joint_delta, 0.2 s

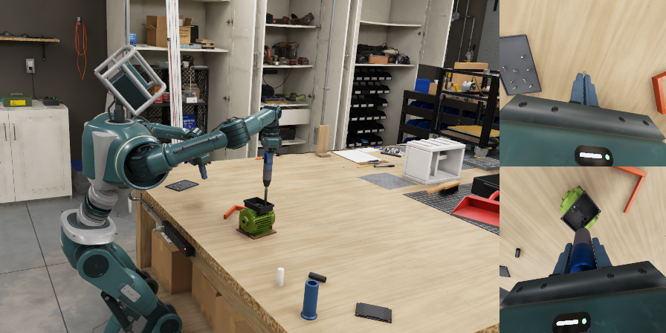R joints 115 29 -106 70 -68 94 -121, 552 -186 274, 1 0 -100, 34 94 0, 35. L joints 78 59 -82 107 -111 80 56, 498 283 97, 28 4 -96, 12 -99 -1, 2. Torso joints 323. Base. Camera -424 -1723 795, 48 83 -28, 87 -49 6

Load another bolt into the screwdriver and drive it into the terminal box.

R495501499502499496501465 L489481502553446427417498
